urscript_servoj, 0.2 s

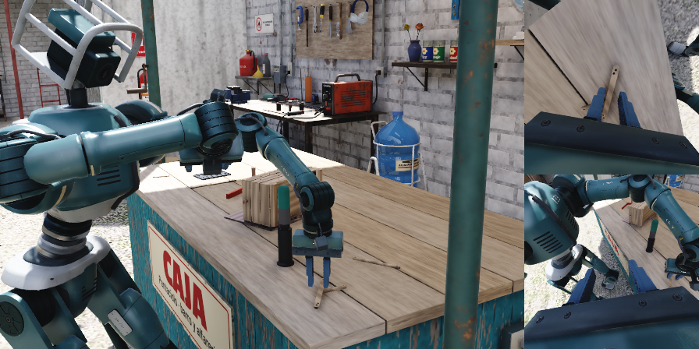R joints 108 51 -97 92 -19 84 -78, 398 -121 368, -43 75 -49, 87 50 -1, 60. L joints 92 8 -119 57 -73 70 -40, 571 82 50, -1 5 -100, -100 -8 0, 24. Torso joints 350. Base. Camera 830 -1063 599, -31 92 -24, 95 31 -3
servoj([1.8932, 0.8887, -1.6902, 1.6050, -0.3361, 1.4621, -1.3603]) # right
rq_move(117) # right
servoj([1.6091, 0.1356, -2.0825, 0.9872, -1.2747, 1.2192, -0.6998]) # left
rq_move(198) # left
set_torso([0.350])
set_base([0.000, 0.000, 0.0000])

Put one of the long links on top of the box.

servoj([1.5786, 0.1120, -2.0954, 0.9589, -1.2933, 1.2016, -0.6938]) # left
set_base([0.000, 0.000, 0.0001])
